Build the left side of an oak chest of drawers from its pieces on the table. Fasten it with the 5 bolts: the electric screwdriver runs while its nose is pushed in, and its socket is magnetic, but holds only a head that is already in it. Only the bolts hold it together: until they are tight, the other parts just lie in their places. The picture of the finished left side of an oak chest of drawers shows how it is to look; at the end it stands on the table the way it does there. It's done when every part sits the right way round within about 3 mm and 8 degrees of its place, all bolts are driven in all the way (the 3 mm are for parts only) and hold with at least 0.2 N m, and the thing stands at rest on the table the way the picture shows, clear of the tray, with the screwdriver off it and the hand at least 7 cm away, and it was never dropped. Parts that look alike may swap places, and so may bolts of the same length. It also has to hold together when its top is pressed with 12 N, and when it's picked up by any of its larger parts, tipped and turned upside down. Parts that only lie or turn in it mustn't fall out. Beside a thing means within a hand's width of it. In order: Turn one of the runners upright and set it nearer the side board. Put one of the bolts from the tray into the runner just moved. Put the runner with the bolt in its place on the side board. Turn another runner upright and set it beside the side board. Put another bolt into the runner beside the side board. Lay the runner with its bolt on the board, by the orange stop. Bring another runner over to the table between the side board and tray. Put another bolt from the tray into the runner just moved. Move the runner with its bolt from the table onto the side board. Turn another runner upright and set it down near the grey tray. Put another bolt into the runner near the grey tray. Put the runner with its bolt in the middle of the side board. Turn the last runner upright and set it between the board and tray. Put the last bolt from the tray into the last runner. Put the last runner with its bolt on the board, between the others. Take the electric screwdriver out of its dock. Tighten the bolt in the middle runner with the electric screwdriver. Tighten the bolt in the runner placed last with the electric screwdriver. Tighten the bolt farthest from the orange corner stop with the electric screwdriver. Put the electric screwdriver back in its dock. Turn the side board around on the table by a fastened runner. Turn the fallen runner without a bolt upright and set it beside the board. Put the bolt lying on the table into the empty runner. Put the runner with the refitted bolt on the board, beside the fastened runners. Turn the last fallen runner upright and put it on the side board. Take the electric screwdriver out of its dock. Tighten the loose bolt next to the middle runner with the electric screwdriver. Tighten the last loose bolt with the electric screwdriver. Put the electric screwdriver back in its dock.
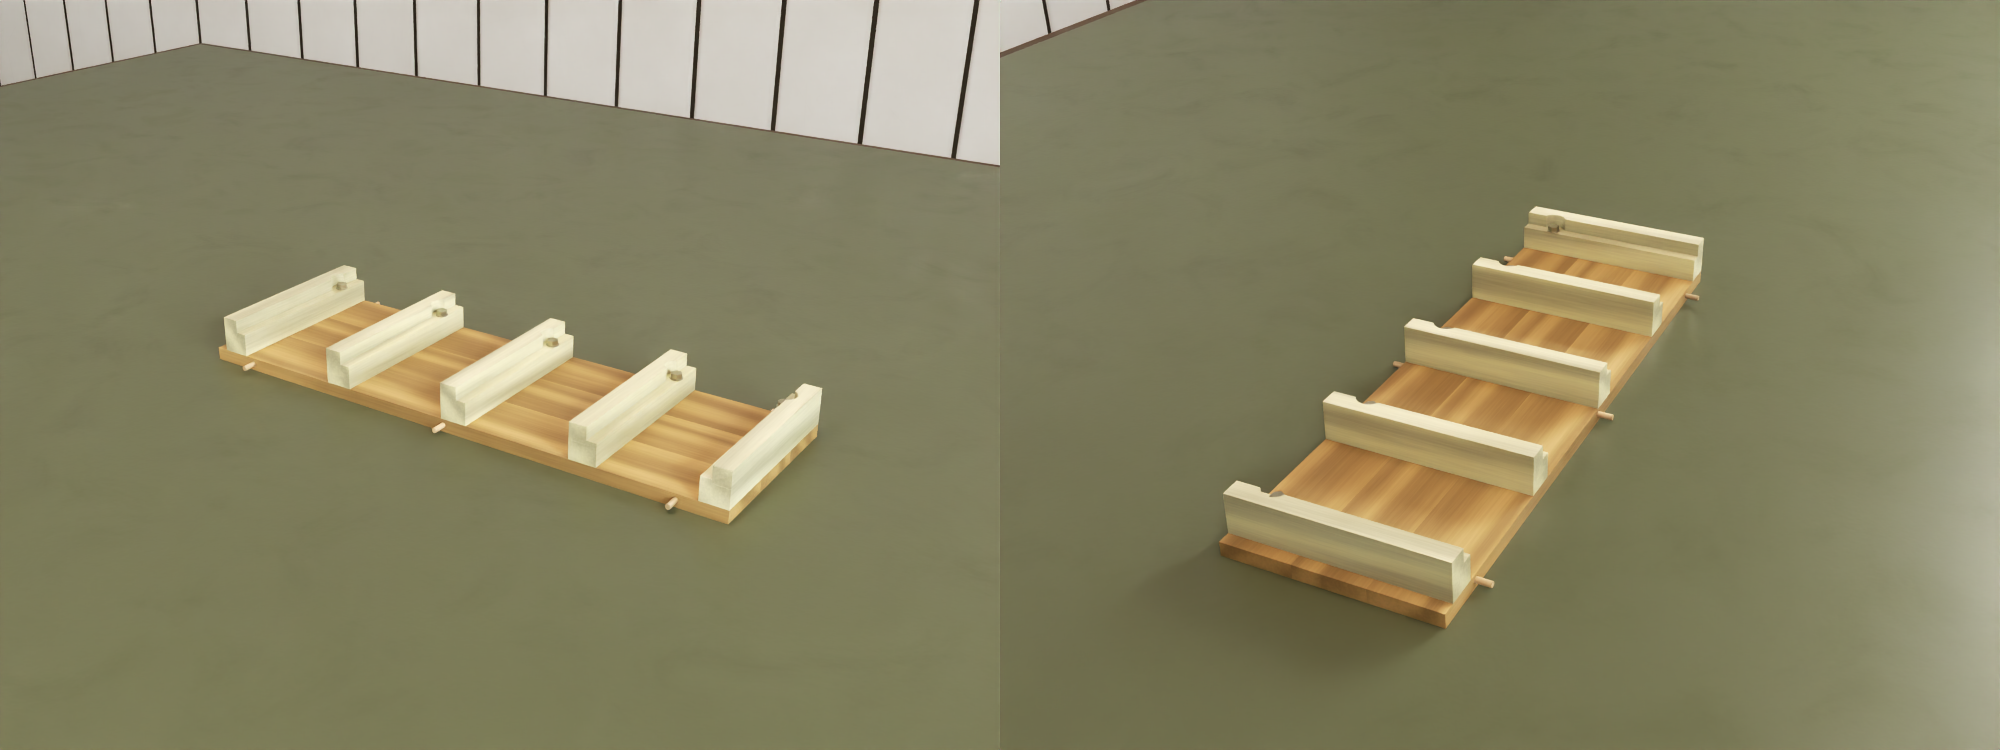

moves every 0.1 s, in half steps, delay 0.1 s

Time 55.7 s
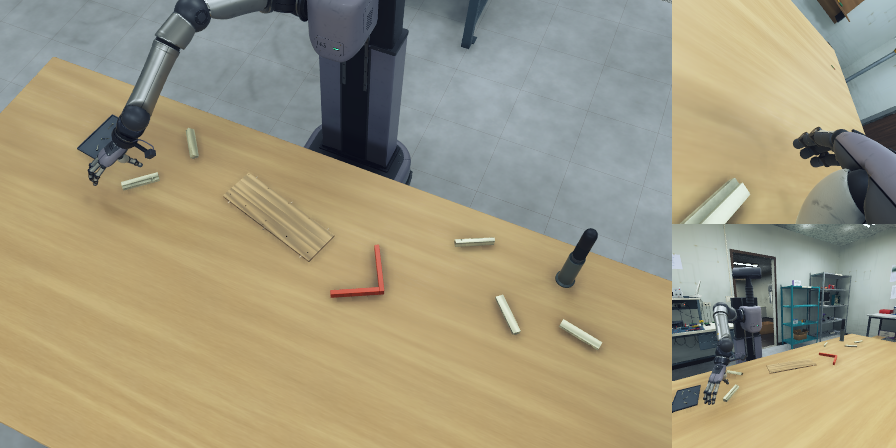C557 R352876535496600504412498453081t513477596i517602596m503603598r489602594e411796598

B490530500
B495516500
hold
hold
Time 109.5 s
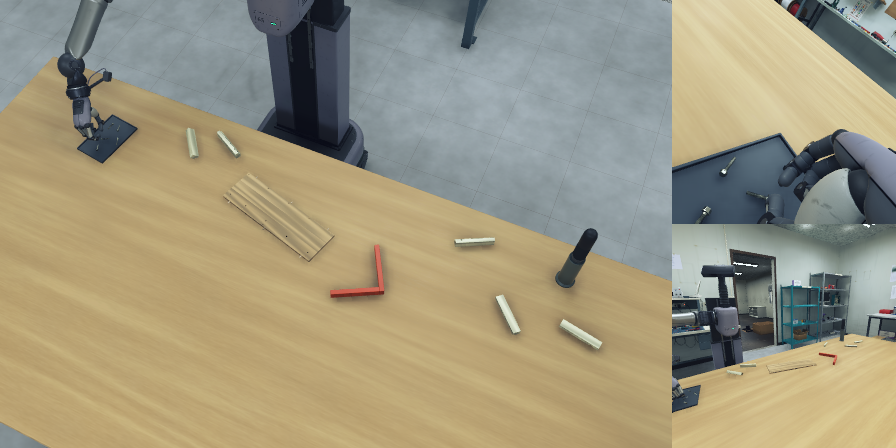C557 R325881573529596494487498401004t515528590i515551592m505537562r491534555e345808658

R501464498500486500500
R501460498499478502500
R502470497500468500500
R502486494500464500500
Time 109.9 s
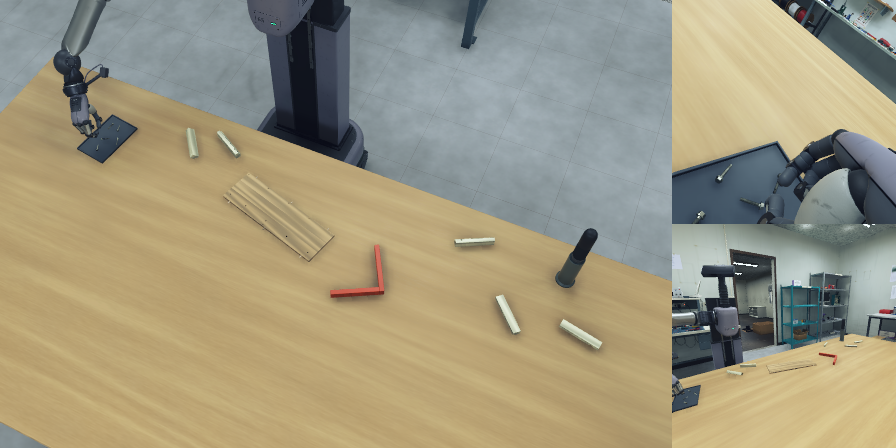C557 R325876573529596496495498400004t515528590i515551592m505537562r491534555e345808657

R502506494500464500500
R503522492500466500500
R502530494500474500500
R502532497500480500500
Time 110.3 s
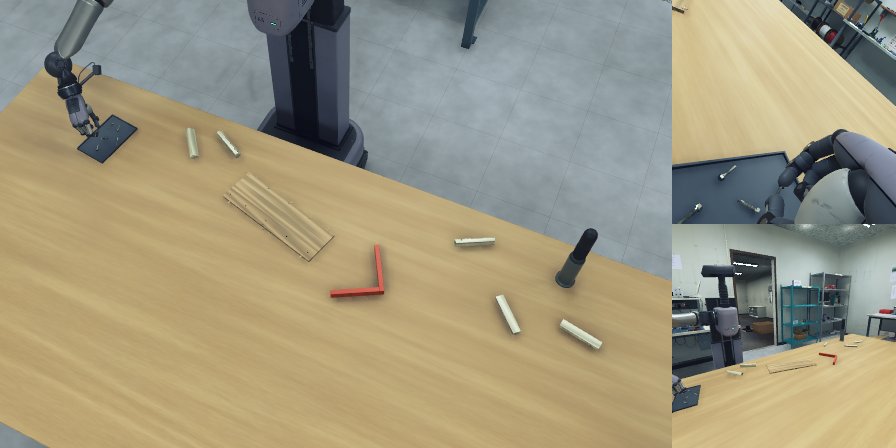C557 R325878572529596502515498401004t515528590i515551592m505537562r491534555e346811650

R502524497
hold
hold
hold
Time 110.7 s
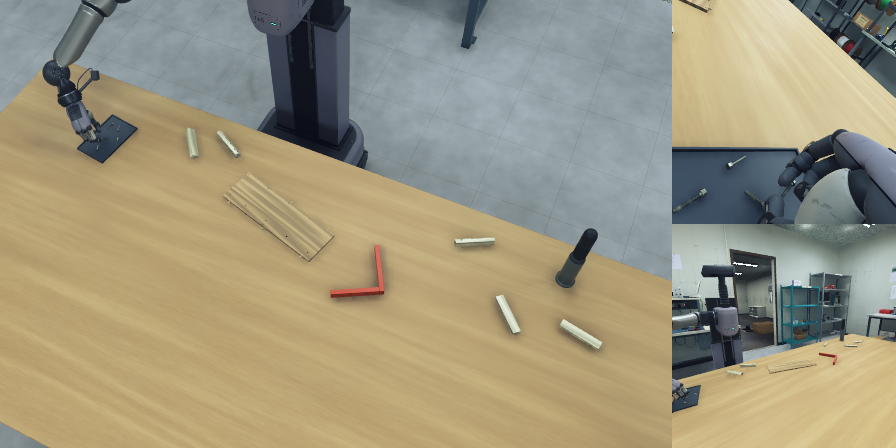C557 R325882571529596504522498402004t515528590i515551592m505537562r491534555e347814647

hold
hold
hold
hold
hold
hold
hold
R502498501
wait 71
R505488496500502500500
R510474490500506500500
R522462474499514502500
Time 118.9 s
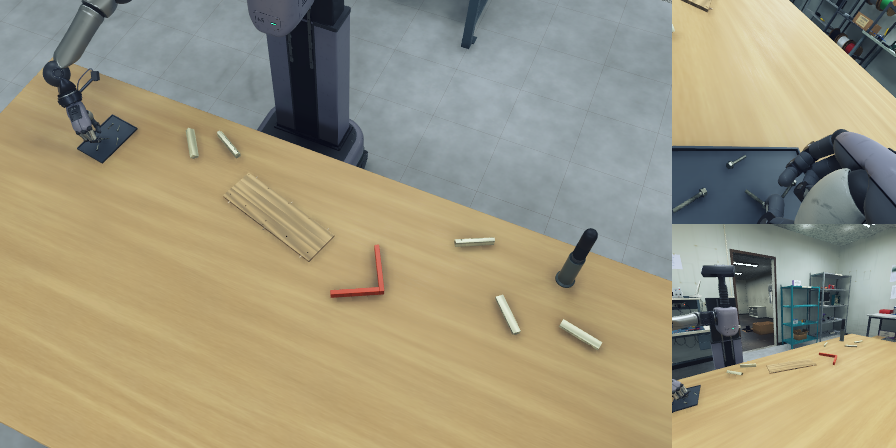C557 R325881571529596504521498402004t515528590i515551592m505537562r491534555e347813647

R538458456502522501500
R556458432502530501500e503466492
R570462410500538500500
R581470395499540502500
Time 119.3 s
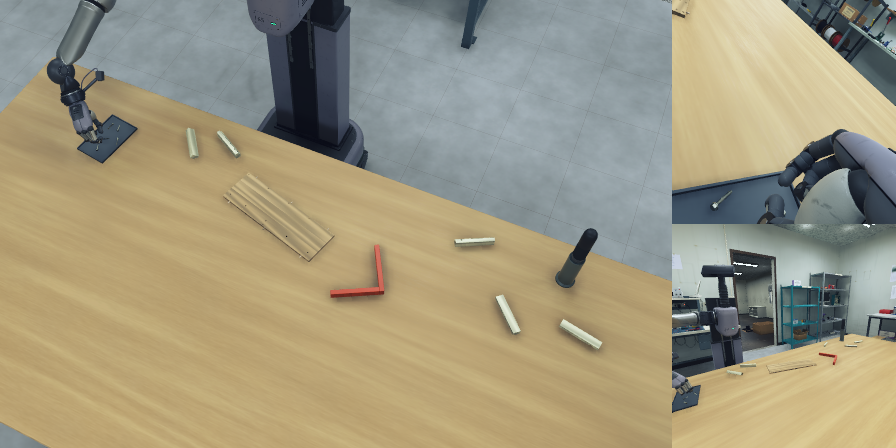C557 R331875563529596501509499400004t515528590i515551592m505537562r491534555e347807646

R586478392497542500500
R584486398499540502500
R576494405498538499500
R566502415500534500500
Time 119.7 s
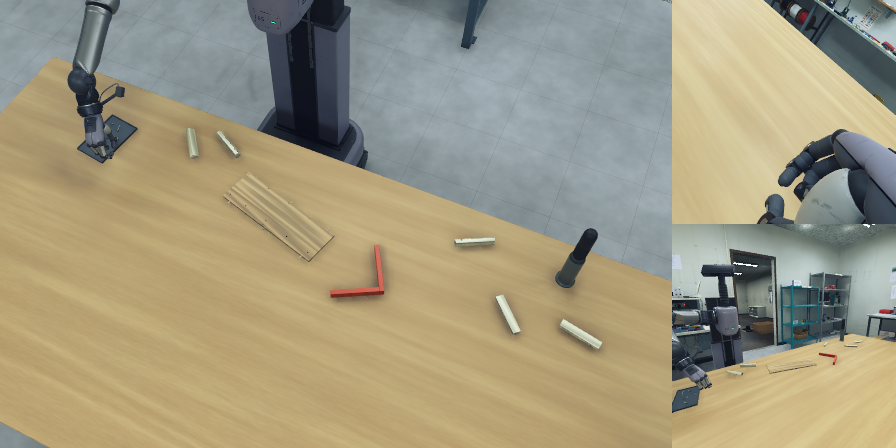C557 R346872544528596494483499401004t515528590i515551592m505537562r491534555e353800635

R557508428499532502500
R545512444499526502500
R534516461499522502500
R522514477
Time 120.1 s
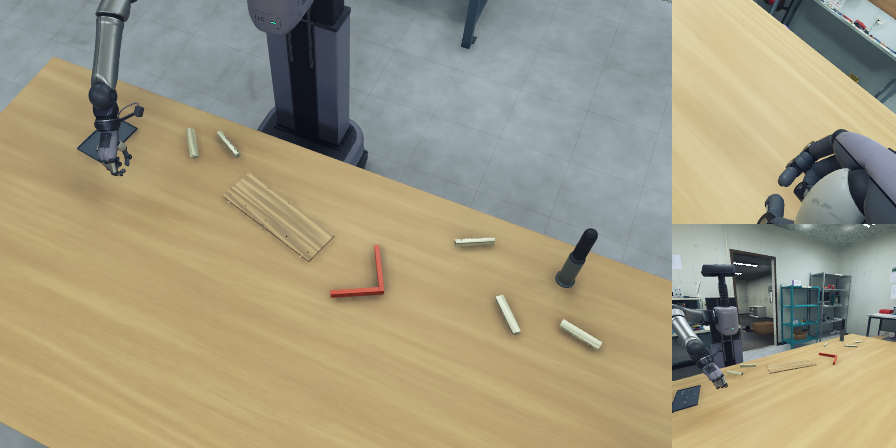C557 R353873534527596490469499405004t515528590i515551592m505537562r491534555e361796624

R513508490500508500500
R505502496
hold
hold
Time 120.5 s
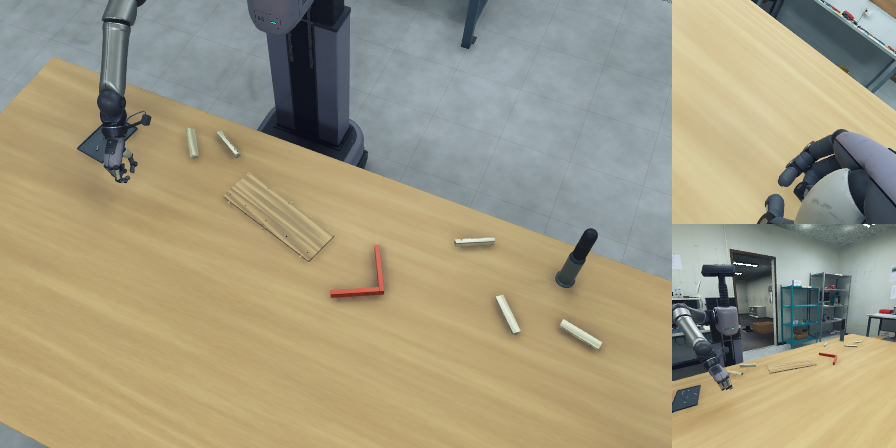C557 R355875532527596488465499407004t515528590i515551592m505537562r491534555e363796622

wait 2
B500502500
B499509500
B497519500
B495529500
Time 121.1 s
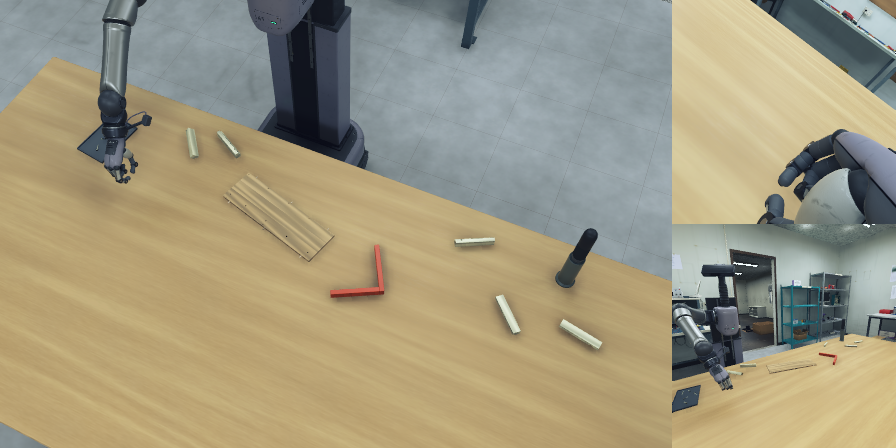C557 R358875531527596488465499406004t515528590i515551592m505537562r491534555e367796620

B494537500
B493545500
B492552500
B491558500
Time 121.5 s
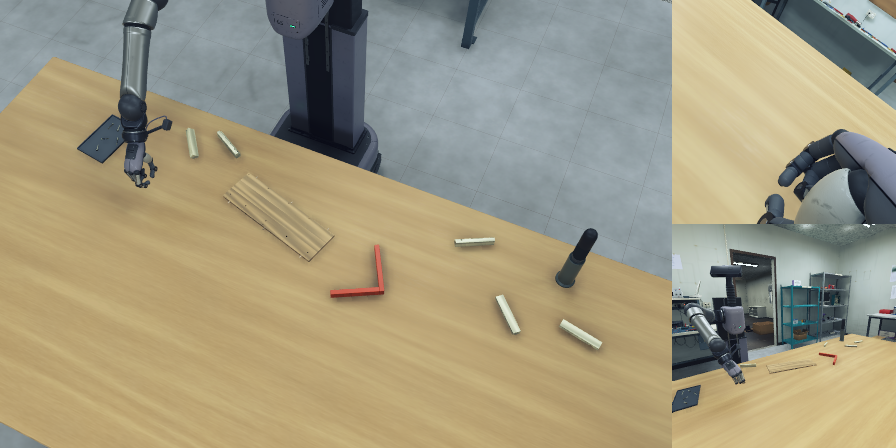C557 R374875527527596489465499406004t515528590i515551592m505537562r491534555e385796615

B491563500
B490566500
B490567500
B490567500
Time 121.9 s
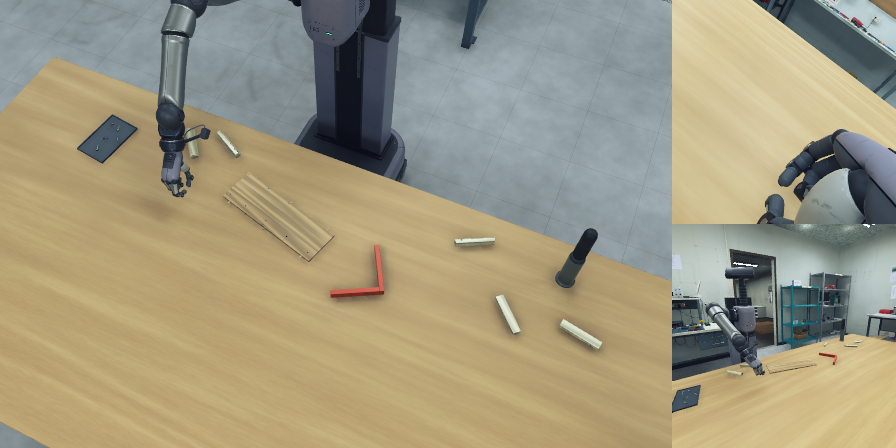C557 R401875519526596489465499406004t515528590i515551592m505537562r491534555e412796607

B490566500
B490564500
B491559500
B492553500
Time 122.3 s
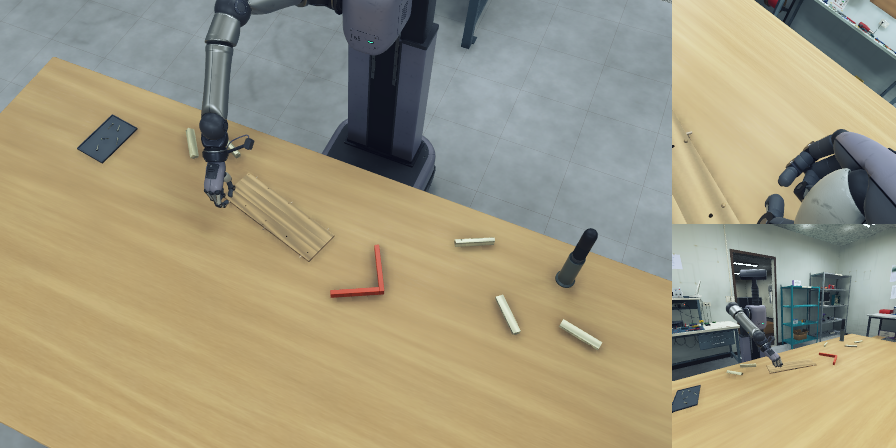C557 R428875511526596489465499406004t515528590i515551592m505537562r491534555e439796599

B493547500
B494539500
B495530500
B496521500
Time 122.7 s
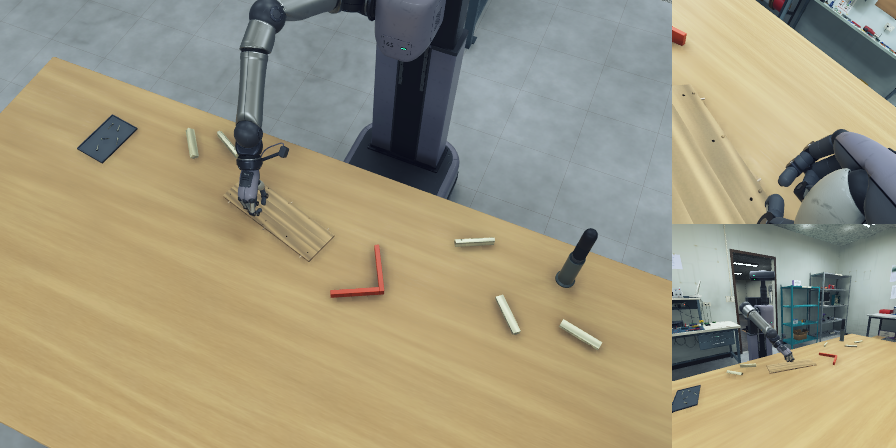C557 R447875505526596489465499406004t515528590i515551592m505537562r491534555e456796594

B498511500
hold
hold
hold
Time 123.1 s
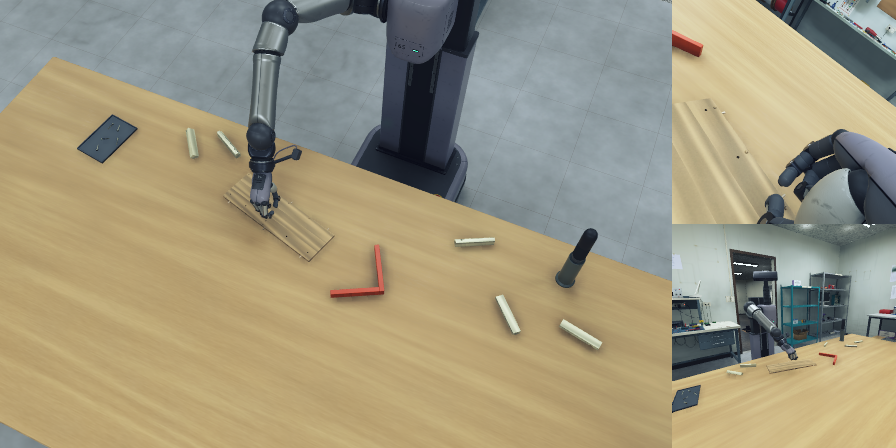C557 R451875504526596489465499406004t515528590i515551592m505537562r491534555e459796594

hold
hold
hold
hold
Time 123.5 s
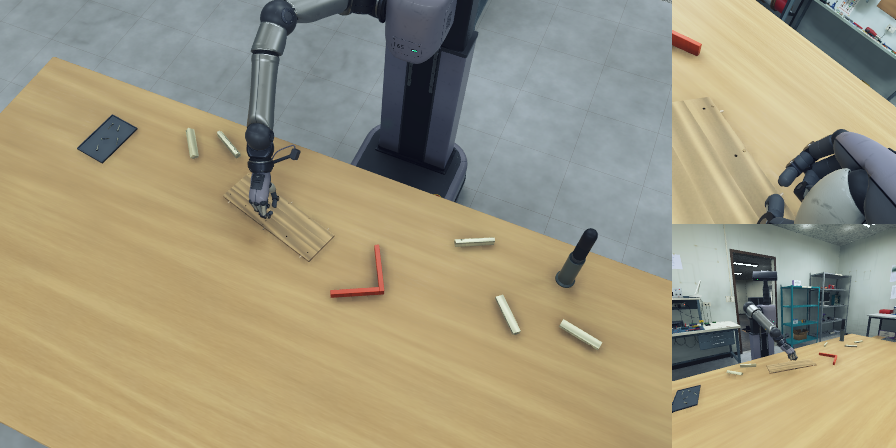C557 R451875504527596489465499406004t515528590i515551592m505537562r491534555e459796594

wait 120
R500494503
R494484508500502500500
R484476518500504500500
R468470533500506500500
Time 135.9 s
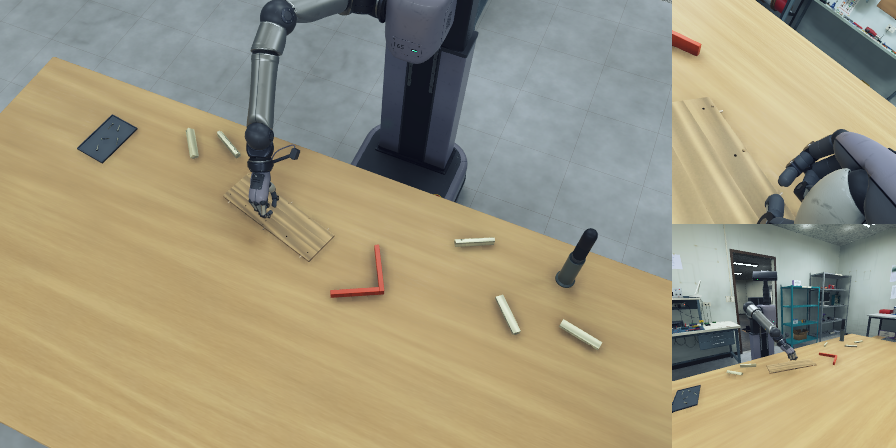C557 R450873505527596488464499407004t515528590i515551592m505537562r491534555e458794595

R451470548500508500500
R434472565500508500500
R421478579500510500500
R413486587500510500500
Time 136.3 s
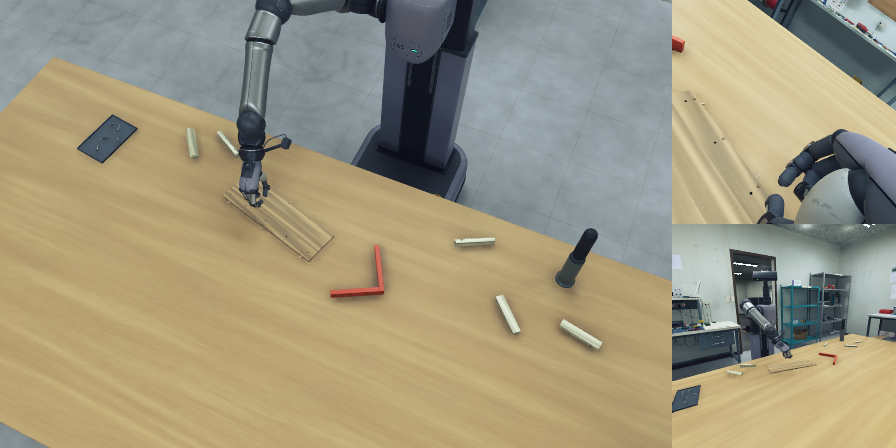C557 R442870513526596487460498408004t515528590i515551592m505537562r491534555e453790604

R409490592500510500500
R406496592500512500500
R406498592500512500500
R403504593500512500500
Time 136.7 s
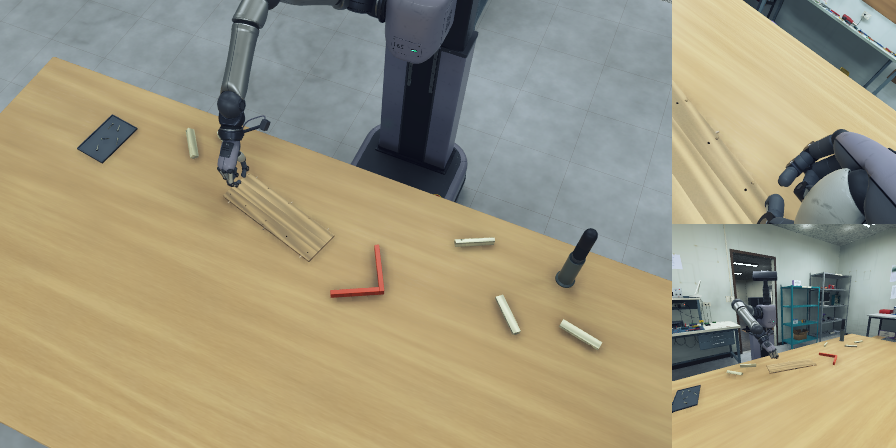C557 R424868529525596485454498411004t515528590i515551592m505537562r491534555e447791617

R403508590500510500500
R405510587500510500500
R415512581502510501500
R420512573502510501500
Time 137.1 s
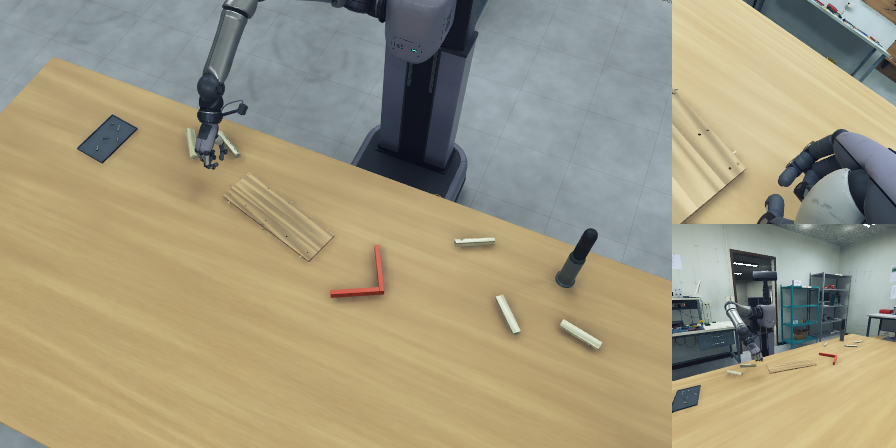C557 R410870542524596483449498414004t515528590i515551592m505537562r491534555e443796628

R430514563502508501500
R439514554500508500500
R451514546
R462516537500506500500
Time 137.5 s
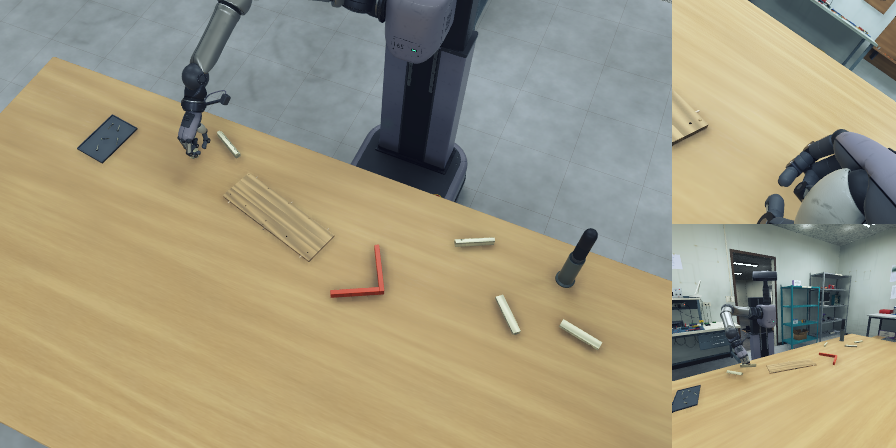C557 R399872552524596483445498416004t515528590i515551592m505537562r491534555e441801634

R475516526
R486512515500504500500
hold
hold
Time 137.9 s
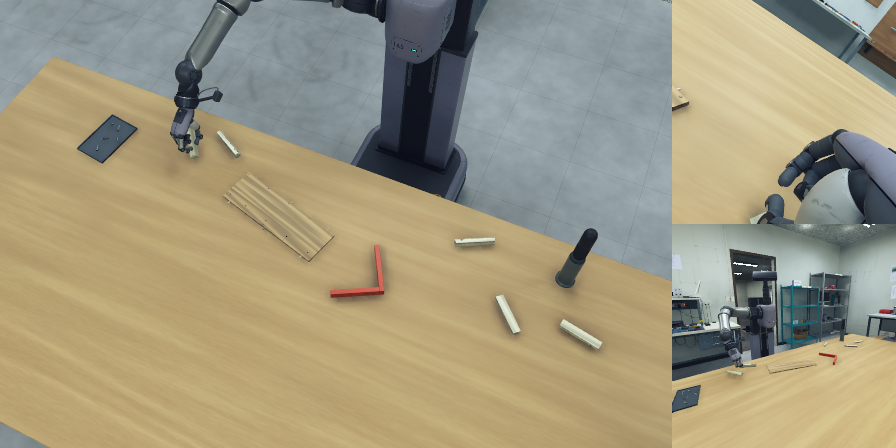C557 R395875556523596482443498418004t515528590i515551592m505537562r491534555e441803635

R503498500
hold
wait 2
B500494500
B500483500
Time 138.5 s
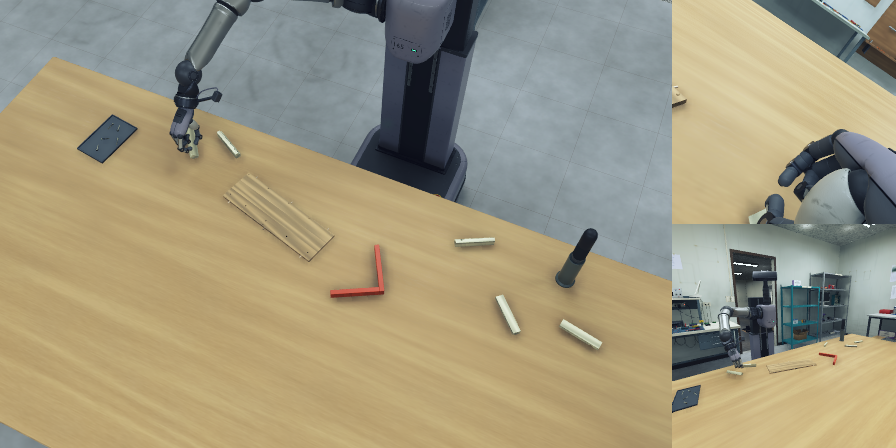C557 R394875556523596482443498418004t515528590i515551592m505537562r491534555e440803635

B500470500
R495502504500500500500 B500459500
B500450500
B500443500
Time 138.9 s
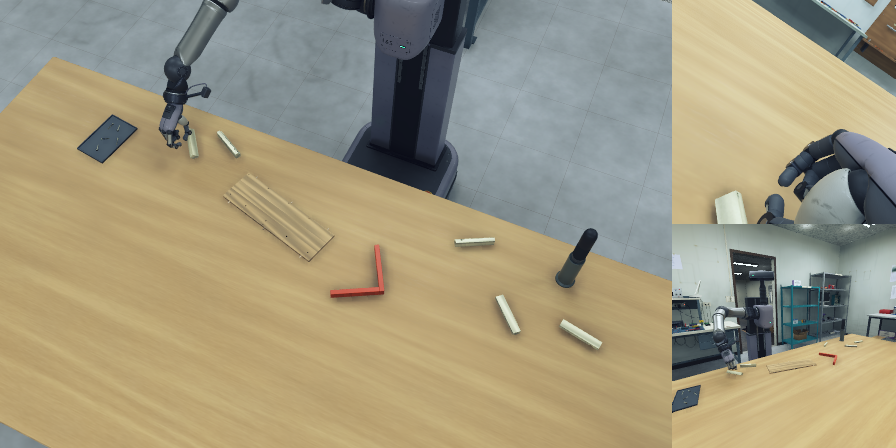C557 R382875562523596482443498418004t515528590i515551592m505537562r491534555e425803642

B500438500
B500436499
B500436499
B500438500
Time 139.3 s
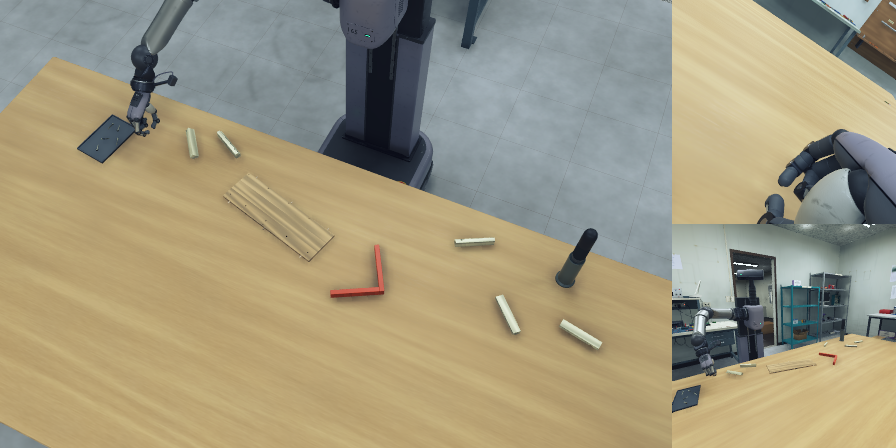C557 R357875574523596482443498418004t515528590i515551592m505537562r491534555e401803654

B500442500
B500450500
B500459500
B500469500
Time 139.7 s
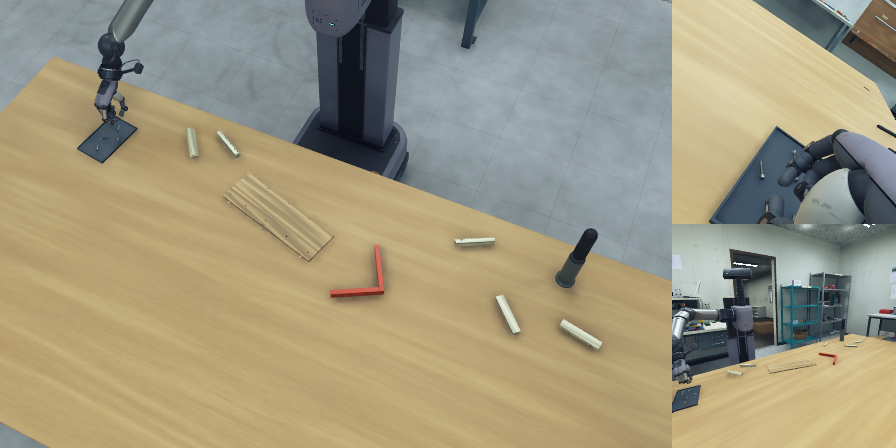C557 R333875585523596482443498418004t515528590i515551592m505537562r491534555e380802663

B500481500
hold
hold
hold
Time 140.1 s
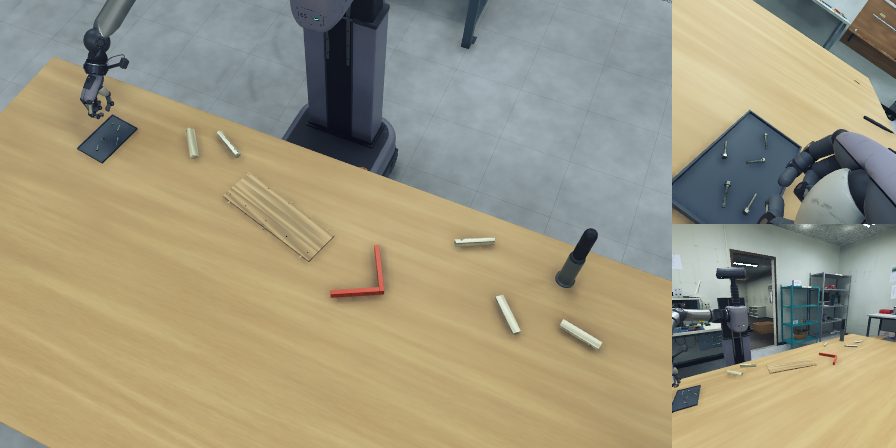C557 R329875587523596482443498418004t515528590i515551592m505537562r491534555e376802665

hold
hold
hold
hold
